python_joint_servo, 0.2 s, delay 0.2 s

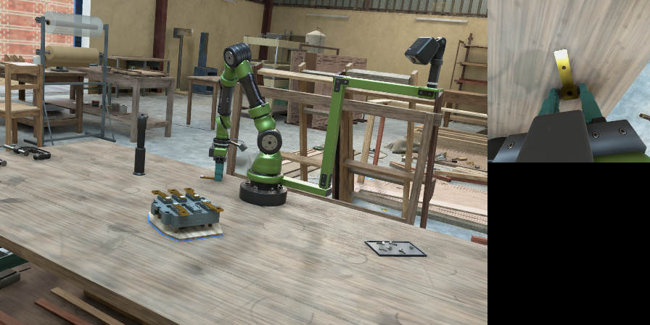R joints 59 24 -51 141 31 34 -92, -72 -248 13, 0 0 -100, -86 -51 0, 39. Camera 1481 820 532, -83 -51 -23, -54 83 10
arm.servo_j([1.030, 0.419, -0.882, 2.463, 0.544, 0.592, -1.612])
arm.gripper.move(0.039)

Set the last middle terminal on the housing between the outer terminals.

arm.servo_j([1.030, 0.418, -0.882, 2.463, 0.543, 0.592, -1.611])
arm.gripper.move(0.000)
